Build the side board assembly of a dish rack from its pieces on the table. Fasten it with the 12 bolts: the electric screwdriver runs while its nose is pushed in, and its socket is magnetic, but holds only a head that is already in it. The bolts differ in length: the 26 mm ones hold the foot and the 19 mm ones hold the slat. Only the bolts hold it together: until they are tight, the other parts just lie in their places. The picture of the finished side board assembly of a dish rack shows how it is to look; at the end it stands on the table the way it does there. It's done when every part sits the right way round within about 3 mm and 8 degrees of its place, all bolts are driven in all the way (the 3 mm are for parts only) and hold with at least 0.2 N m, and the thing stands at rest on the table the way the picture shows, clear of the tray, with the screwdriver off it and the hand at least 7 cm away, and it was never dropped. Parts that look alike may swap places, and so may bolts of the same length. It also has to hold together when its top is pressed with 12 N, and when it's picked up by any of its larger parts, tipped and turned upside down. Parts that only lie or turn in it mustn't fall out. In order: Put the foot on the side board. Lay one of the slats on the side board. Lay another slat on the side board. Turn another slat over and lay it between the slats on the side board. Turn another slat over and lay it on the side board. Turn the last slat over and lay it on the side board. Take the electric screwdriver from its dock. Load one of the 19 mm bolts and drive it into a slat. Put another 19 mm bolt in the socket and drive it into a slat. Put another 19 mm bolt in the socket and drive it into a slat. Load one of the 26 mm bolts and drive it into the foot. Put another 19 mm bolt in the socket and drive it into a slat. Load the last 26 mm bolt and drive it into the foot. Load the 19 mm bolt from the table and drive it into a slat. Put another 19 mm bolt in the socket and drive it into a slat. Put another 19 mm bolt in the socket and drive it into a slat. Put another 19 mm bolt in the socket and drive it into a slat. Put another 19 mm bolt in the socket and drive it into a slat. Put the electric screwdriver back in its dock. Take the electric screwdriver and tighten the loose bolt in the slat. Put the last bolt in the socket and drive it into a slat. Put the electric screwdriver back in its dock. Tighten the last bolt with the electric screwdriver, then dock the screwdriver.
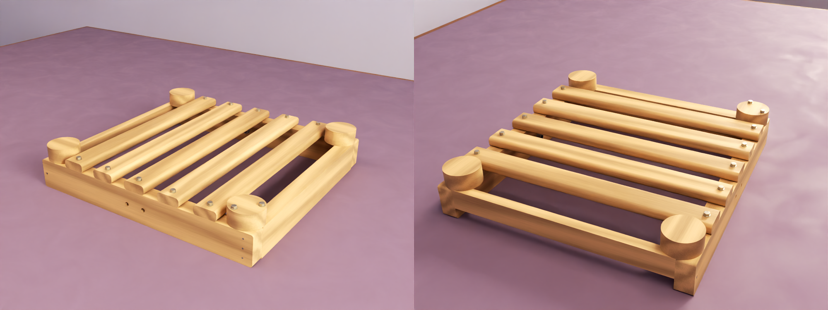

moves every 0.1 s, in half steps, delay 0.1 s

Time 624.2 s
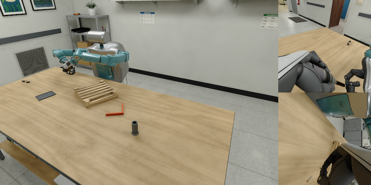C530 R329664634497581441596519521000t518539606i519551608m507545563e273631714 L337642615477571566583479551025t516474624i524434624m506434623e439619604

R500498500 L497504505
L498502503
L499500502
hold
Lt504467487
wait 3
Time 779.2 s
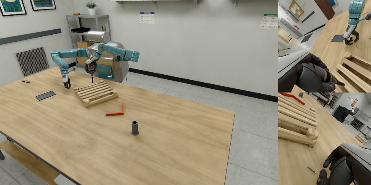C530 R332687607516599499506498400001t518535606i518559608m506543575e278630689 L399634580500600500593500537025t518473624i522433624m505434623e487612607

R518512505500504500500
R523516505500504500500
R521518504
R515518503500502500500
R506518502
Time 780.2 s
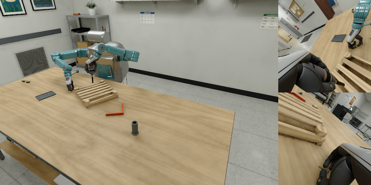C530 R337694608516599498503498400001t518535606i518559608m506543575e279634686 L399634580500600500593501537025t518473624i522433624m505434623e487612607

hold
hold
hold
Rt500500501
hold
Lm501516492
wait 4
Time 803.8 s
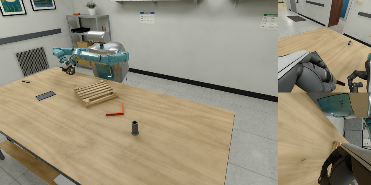C530 R328665634496580441596520521000t517540606i519551608m506545563e273626715 L338639610479571567583477550025t519473624i523433624m506433623e438617605

hold
hold
hold
hold
hold
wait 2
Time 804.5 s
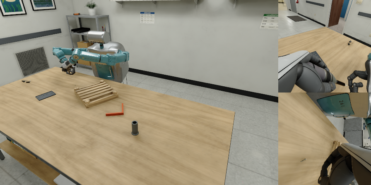C530 R328665634496580441596520521000t517540606i519551608m506545563e273626715 L338639610479571567583477550025t519473624i523433624m506433623e438617605

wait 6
R501498503 L501496498
R500494507 L504494493
R497490508499502497500t501503499i501496498 L510488488498500499500
R496488507502506494500t501504498 L519484482497498498500
R491488496506514487500t501503499i500497498m500500501 L529482471494496494500
R486490481510524480500i500499499m500499505 L541480460492494490500
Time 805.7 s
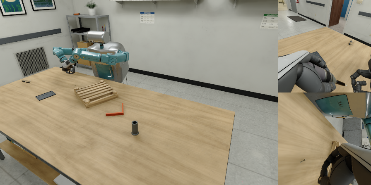C530 R328663635497581441597518519000t517540606i520550608m506545563e273626717 L340637608480572566583477551025t519473624i523433624m506433623e439616604

R481496464514534475500t501497500i499507500m500499506e500494488 L550480449489492488500
R478500450517540470500t501495500i499508500m500499509 L562482442487490487500e536470500
R475504440518546469500 L573484436484490485500
R474508438520548470500m500500505 L579484434483488482500
R474512438519548472500 L580488433483486482500
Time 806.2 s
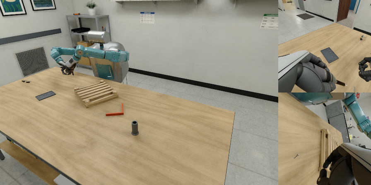C530 R323662625500588453599494488000t518536606i518558608m506543572e273625713 L355633594483581557576474559025t519473624i523433624m506433623e447610604

R475512440520548473500 L576492428482486484500e536476504
R475512440521550475500e506498466 L575492429480488482500
R477512440520552477500 L577490433480486482500
R477518440521552478500 L577496431482486484500
R477516440522552481500 L574494434481486485500
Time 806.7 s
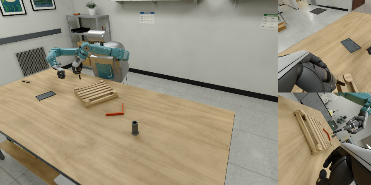C530 R316666610505595470580478443001t518535606i518559608m506543574e274625704 L376631575491591541563474573025t519473624i523433624m506433624e457605605

R475516443523552484500 L575496437481484485500e533486505
R475520443523552486500 L578500436480484487500
R473522442522552488500e520474448 L578506436480484487500
R473524442524554489500 L576508435480486487500e531496504
R473524442525554490500 L569510438482486488500
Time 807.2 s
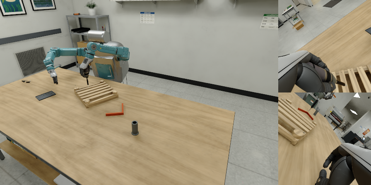C530 R310671595511599488541485410001t518535606i518559608m506543574e278622691 L397632556498597524549480585025t519473624i523433624m506433623e466603605

R476524446526554493500 L564506446483486489500
R477528451524550496500 L556510455485488490500
R479524455521544497500 L545508460487490494500
R486518467517534499500 L533504471489494495500
R491512477512522500500 L522500481493496496500
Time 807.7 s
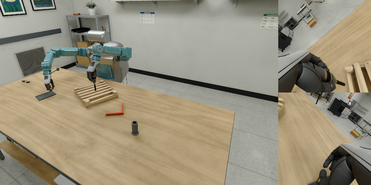C530 R304678581516599504495505400001t518535606i518559608m506543574e288618674 L413635542505599510537489592025t519473624i523433624m506433623e472604606

R494508487506512499500 L511500490497498498500
R498504496503506499500 L504498498
hold
hold
hold
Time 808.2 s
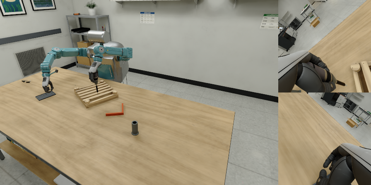C530 R302680578518598509483512402001t518535606i518559608m506543574e292618669 L416635539506600507535492593025t519473624i523433624m506433623e473604606

hold
R500498500
hold
B500501498
B501509487
B502522470
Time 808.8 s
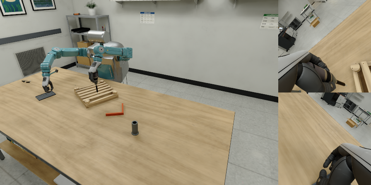C530 R302679579517598508483511402001t518535606i518559608m506543574e292618669 L415635539506600507536492593025t519473624i523433624m506433623e473604606

B504532456
B505536451
B504532456
B502521470
hold
